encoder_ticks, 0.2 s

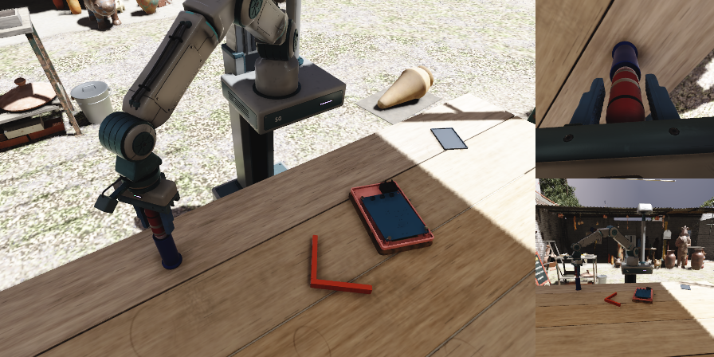R joints 44 52 -18 70 17 59 -15, 442 -524 142, 2 -4 -100, -75 -66 1, 44. Torso joints 506. Base. Camera 940 -530 688, -63 35 -69, 50 87 -2
2547,2638,1840,2839,2239,2717,1876,44,506,0,0,2048

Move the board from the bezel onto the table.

2547,2630,1838,2830,2236,2734,1878,44,506,0,0,2048
